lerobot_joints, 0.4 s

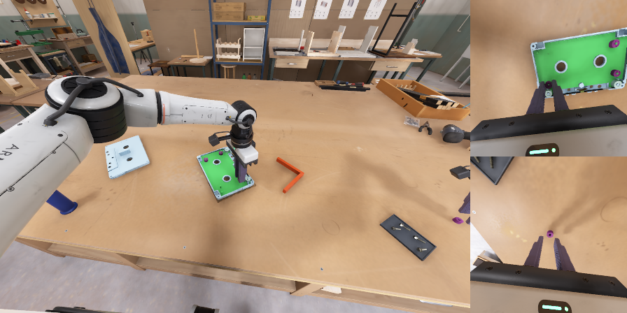R joints 79 60 -88 43 -109 81 -88, 477 -688 44, -9 -33 -94, 97 -26 0, 29. L joints 97 9 -113 69 -75 73 1, 535 42 51, 1 0 -100, 82 57 1, 18. Torso joints 300. Base. Camera 152 11 514, 72 9 -68, 13 -99 0
{"right_j1.pos": 79.3, "right_j2.pos": 59.6, "right_j3.pos": -87.8, "right_j4.pos": 43.0, "right_j5.pos": -108.8, "right_j6.pos": 81.2, "right_j7.pos": -88.5, "right_grip.pos": 23, "left_j1.pos": 97.2, "left_j2.pos": 8.9, "left_j3.pos": -112.9, "left_j4.pos": 68.9, "left_j5.pos": -75.0, "left_j6.pos": 72.5, "left_j7.pos": 1.0, "left_grip.pos": 14, "t1.pos": 299.7, "forward.pos": 0.0, "left.pos": 0.0, "turn_left.pos": 0.0}

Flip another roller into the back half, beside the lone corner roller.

{"right_j1.pos": 79.3, "right_j2.pos": 59.6, "right_j3.pos": -87.8, "right_j4.pos": 43.0, "right_j5.pos": -108.8, "right_j6.pos": 81.2, "right_j7.pos": -88.5, "right_grip.pos": 23, "left_j1.pos": 96.4, "left_j2.pos": 8.9, "left_j3.pos": -113.3, "left_j4.pos": 68.8, "left_j5.pos": -75.5, "left_j6.pos": 71.8, "left_j7.pos": 1.0, "left_grip.pos": 10, "t1.pos": 299.8, "forward.pos": 0.0, "left.pos": 0.0, "turn_left.pos": 0.0}
